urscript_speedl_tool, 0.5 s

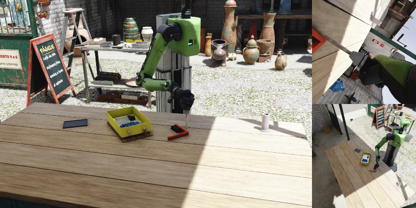R 143 644 1589, -16 11 -98, 98 10 -15, 0, tips 36 63 103, 20 35 71, 6 34 70, -9 30 66. Base. Camera 1590, -1 37 93, 100 3 0

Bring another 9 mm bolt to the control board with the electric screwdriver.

speedl(in_tool([0.000, 0.000, 0.000, 0.00, 0.00, 0.00]), a=5)
rq_move(255)
set_thumb([0.000, 0.000, 0.000])
set_index([0.000, 0.000, 0.000])
set_middle([0.000, 0.000, 0.000])
set_ring([0.000, 0.000, 0.000])
set_base([0.000, 0.000, 0.000])
